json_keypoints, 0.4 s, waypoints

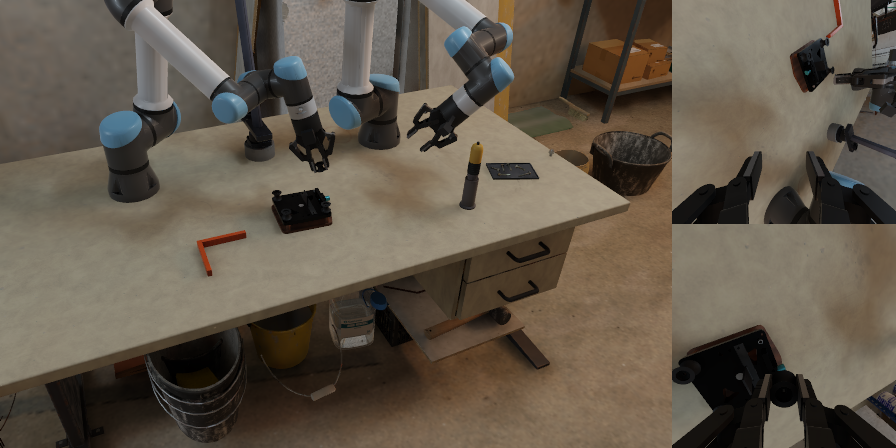R 369 64 910, 15 22 -96, 36 89 26, 26. L 444 339 965, -38 -55 -75, -45 -59 67, 48. Camera 1672 -469 1715, -74 33 -59, 40 91 1
{"right": {"points": [350.2, 36.9, 1025.3, 360.3, 43.1, 903.7, 376.8, 84.1, 915.8]}, "left": {"points": [490.0, 404.4, 1054.4, 429.0, 318.6, 987.6, 459.5, 359.0, 942.4]}}

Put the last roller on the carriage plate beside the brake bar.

{"right": {"points": [339.6, 59.1, 968.4, 339.4, 49.6, 848.3, 341.1, 69.9, 848.5]}, "left": {"points": [436.4, 452.2, 1061.4, 406.3, 393.0, 955.0, 429.0, 459.9, 936.4]}}
